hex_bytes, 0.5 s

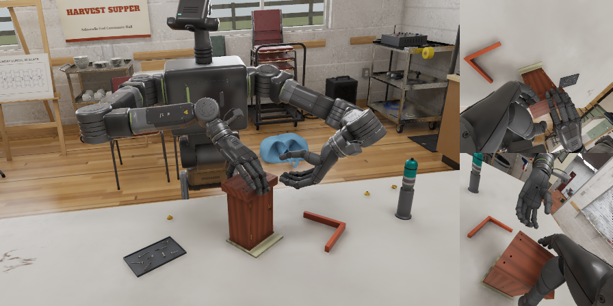R 23 470 868, 7 99 -8, 71 -11 -69, 96, tips 15 -20 119, 21 113 121, 4 114 121, -13 114 117, -28 110 98. L 120 416 845, -95 5 31, -3 -100 8, 44, tips 15 -18 124, 21 -76 125, 4 -76 125, -13 -77 122, -28 -79 109. Base. Camera 654, -2 40 92, 100 5 0

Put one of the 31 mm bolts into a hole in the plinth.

8038246B78008008000008008008008008008008008008008008008008008008008008008008008008008AB800800800800800800800800800800800800800800800800800800
